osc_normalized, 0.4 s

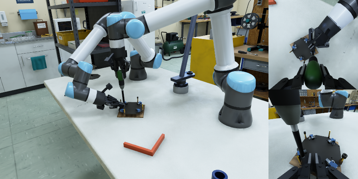R 460 -11 804, -85 28 -45, 33 94 -4, 7. L 435 -26 971, -6 -3 -100, 37 -93 1, 36. Camera 917 860 1295, -50 -78 -38, -83 55 -5

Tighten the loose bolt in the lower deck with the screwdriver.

[0.000, 0.000, 0.000, 0.000, 0.000, 0.000, 0.80, -0.013, 0.000, 0.043, 0.001, -0.009, 0.000, 0.38]
